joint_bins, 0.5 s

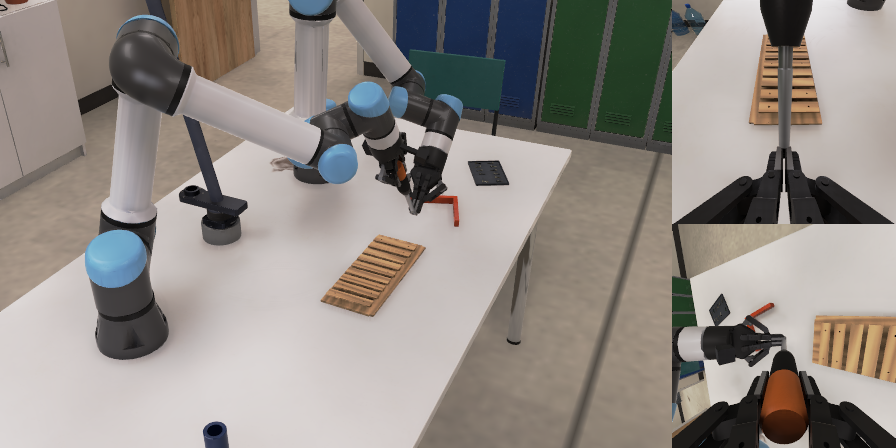R joints 35 14 105 140 65 41, 435 126 220, 4 54 -84, -1 -84 -54, 33. L joints -19 4 138 123 49 62, 441 244 73, -2 -70 -72, -100 3 1, 2. Camera 1014 -1300 1013, -40 76 -52, 89 45 -2

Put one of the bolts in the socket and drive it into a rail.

128 128 128 128 128 128 44 131 124 127 126 128 131 0
